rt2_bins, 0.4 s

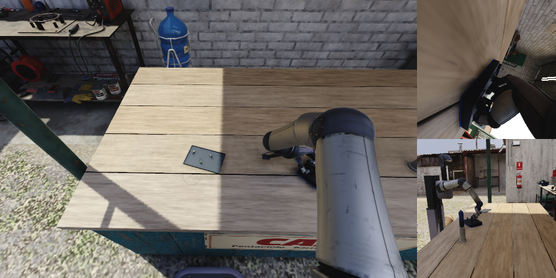R 465 -381 28, -64 -52 -56, 63 -78 0, 13, tips 14 21 90, 14 58 91, 5 37 62, -9 34 55. Base. Head 0 50. Camera 128 -2 607, 64 0 -77, 0 -100 0

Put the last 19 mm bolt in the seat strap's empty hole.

0 131 130 142 146 105 127 224 127 129 128 128 128 128 128 128 127 128 128 127 128 128 128 128 128
